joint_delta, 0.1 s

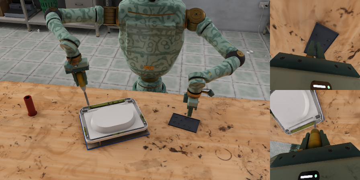R joints 119 65 -112 108 127 -89 52, 476 -315 204, 5 15 -99, 26 -96 -13, 33. L joints 64 48 -69 104 101 -106 -9, 470 239 53, -1 -3 -100, 100 -8 0, 8. Torso joints 285. Base. Camera 1470 75 937, -79 -10 -60, -12 99 0

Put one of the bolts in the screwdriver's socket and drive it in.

R501500500500501499501467 L485496498496473504421501 B500500500
